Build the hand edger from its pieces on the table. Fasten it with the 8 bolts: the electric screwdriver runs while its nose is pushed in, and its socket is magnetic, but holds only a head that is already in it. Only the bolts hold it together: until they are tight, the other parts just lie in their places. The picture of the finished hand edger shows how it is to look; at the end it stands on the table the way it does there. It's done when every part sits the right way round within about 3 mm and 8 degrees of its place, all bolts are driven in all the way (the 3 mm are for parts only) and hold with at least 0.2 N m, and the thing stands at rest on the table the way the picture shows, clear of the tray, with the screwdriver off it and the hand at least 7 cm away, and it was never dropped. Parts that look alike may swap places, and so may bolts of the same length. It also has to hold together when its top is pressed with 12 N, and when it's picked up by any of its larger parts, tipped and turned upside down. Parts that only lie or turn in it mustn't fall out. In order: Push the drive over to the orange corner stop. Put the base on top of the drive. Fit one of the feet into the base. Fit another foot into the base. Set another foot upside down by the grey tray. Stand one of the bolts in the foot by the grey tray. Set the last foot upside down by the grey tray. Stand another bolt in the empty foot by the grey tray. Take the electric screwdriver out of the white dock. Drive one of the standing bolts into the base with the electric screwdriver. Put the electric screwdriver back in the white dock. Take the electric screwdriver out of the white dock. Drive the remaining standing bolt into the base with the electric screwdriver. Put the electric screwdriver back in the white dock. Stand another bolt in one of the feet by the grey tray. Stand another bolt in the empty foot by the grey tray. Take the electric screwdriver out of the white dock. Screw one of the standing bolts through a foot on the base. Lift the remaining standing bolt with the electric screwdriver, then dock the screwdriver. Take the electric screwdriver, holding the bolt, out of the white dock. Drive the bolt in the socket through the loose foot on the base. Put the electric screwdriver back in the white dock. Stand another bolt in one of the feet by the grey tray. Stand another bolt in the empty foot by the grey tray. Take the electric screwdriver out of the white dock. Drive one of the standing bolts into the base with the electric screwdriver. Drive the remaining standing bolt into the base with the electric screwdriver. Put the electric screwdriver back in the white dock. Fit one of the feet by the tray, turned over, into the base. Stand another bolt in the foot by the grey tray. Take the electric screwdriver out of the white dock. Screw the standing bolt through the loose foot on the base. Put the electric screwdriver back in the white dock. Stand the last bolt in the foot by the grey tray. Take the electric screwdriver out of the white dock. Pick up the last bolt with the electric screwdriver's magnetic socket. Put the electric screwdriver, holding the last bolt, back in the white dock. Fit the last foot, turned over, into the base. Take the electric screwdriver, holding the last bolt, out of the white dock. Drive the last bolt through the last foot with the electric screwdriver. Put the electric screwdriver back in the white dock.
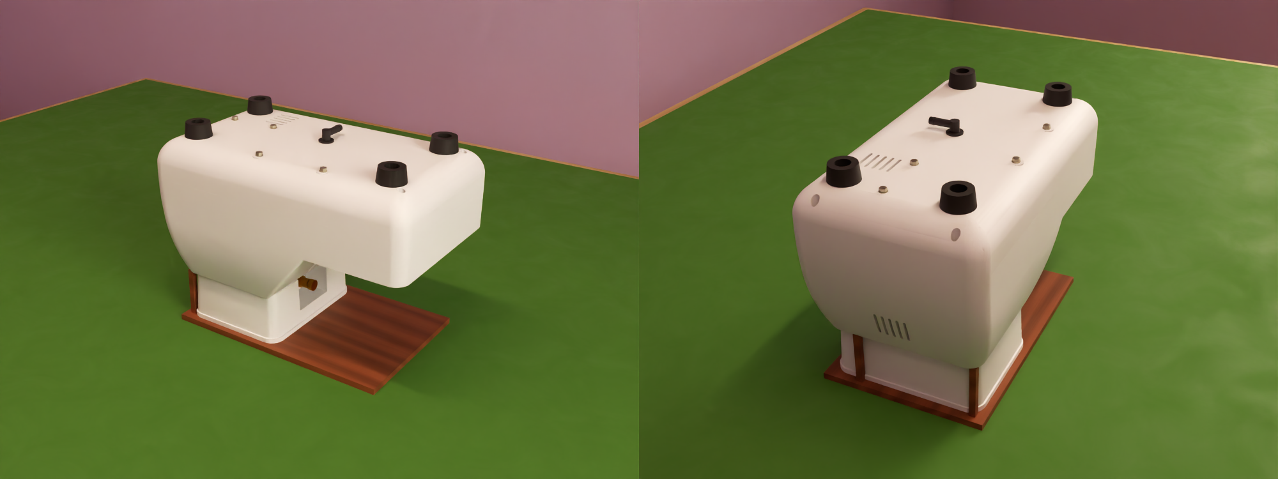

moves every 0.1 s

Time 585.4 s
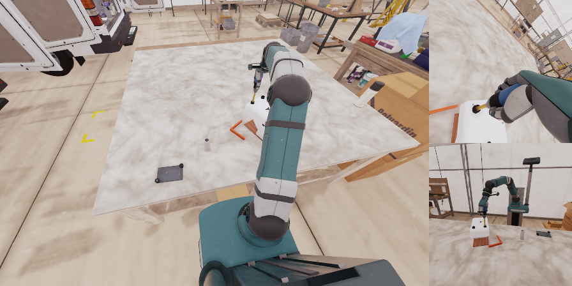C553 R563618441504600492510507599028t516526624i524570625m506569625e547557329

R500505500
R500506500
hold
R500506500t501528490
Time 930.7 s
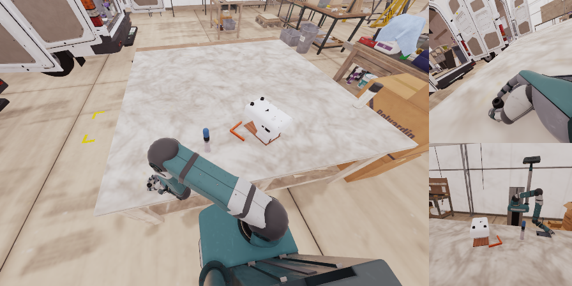C553 R408698323414546479477500597020t515523624i516572625m506543570e465589305

Rm500500505
R500497500
R500489500
R500483501
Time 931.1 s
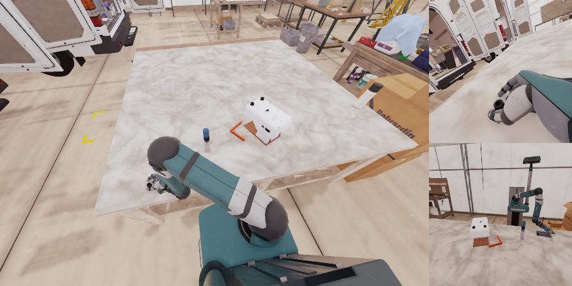C553 R408695323414546479477500597022t515521624i516573625m506544574e466587304

R500482501
R500486500
R500493499
hold
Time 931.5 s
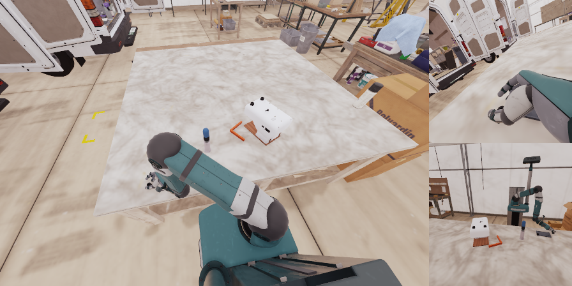C553 R408690323414546479477500597022t515521624i516573625m506544574e468581303

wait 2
Ri499501500
Rt500496501i500505501m500500504
Rt499487502i501511501m499500517
Rt500479502i503523501m498519540
Rt500475499i507527498m500550545
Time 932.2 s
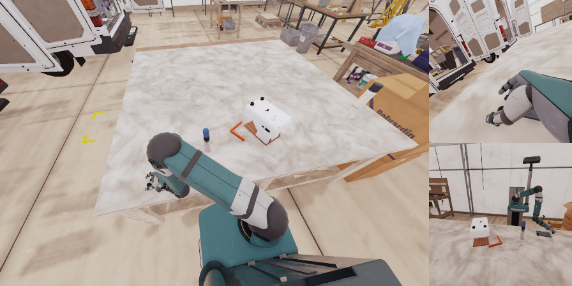C553 R408690323414546479477500597042t515509626i516586627m505545595e468581303

Rt500479497i504517498m499559531
Rt500487497i505510498m502537511
Ri503504499m501520500
hold
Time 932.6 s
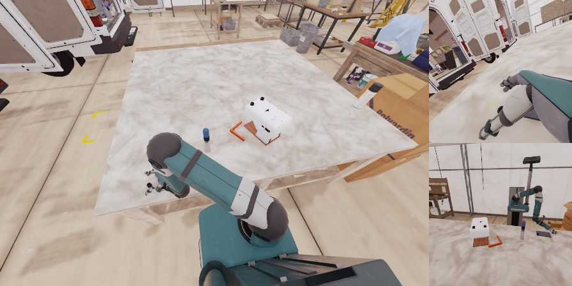C553 R408690323414546479477500597096t515489623i523605624m506600626e468581303

hold
R501500501500500499500t500501501i500498501m501500500
R500500500503499496500
R500499500506497493500t500506501i500495501m500495500
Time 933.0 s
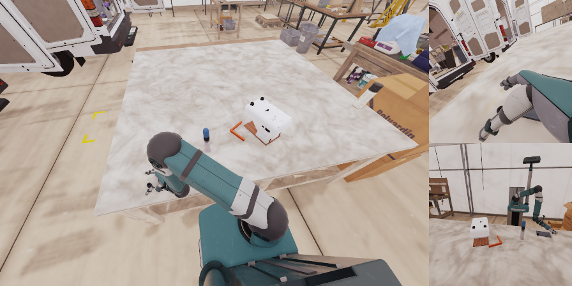C553 R408690323415548479476499597096t515488623i524605625m507605625e468580303

R500498499509494488500t500510503i500496501m500498501
R500497499512492485500t500519504i500492502m500493501
R499496499513490483500t501526503i500488503m500489501
R499497498513489483500t501523501i500489502m500488500
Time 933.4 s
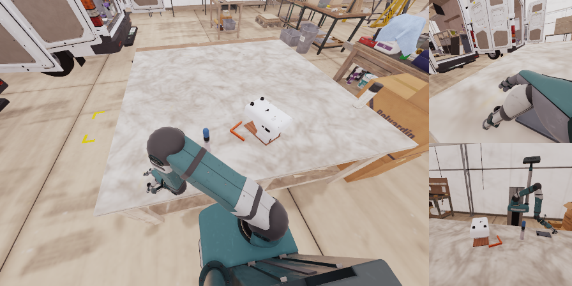C553 R409690323429568480464489593074t515508627i523595627m507597626e471573302

R499497498512488483500t501518499i499491501m500491500
R499497499512487483500t500510497i499494499m500494499
R499497499512487483500t500508497i500494499m500494499
R498498499511486484500t499486498i501498497
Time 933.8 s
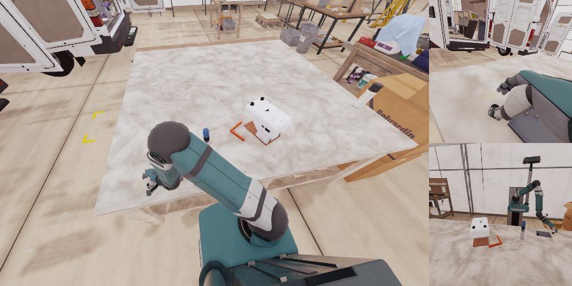C553 R409690323453586483444485581044t516526625i523584627m507586625e475566299

R498498499511485484500
R499499498511485484500t499490500i501497499m500495500
R499498498510484485500
R498499499509484485500t500505500i500495500m500495500
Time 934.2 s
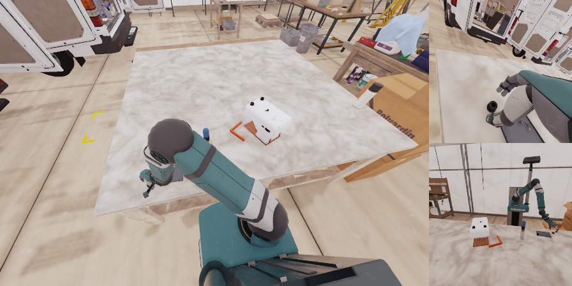C553 R409690322475596489426488566054t515513625i524582625m506582625e477562297

R498499499509484486500i500495500m500495500
R498499498508485488500t500506499i500497499m500497499
R499499498506488490500t501515497i499493499m500493498
R500500500504492493500t502524494i499488498m500489497
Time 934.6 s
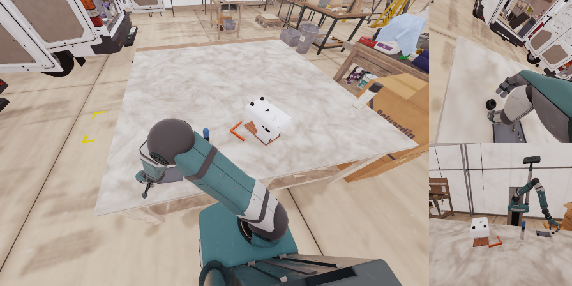C553 R409690322497600499410498544039t515522624i524575625m506575624e478561295

R500500500502496497500t502522495i499489499m500489498
Rt499489502i501503501m500503502
hold
hold
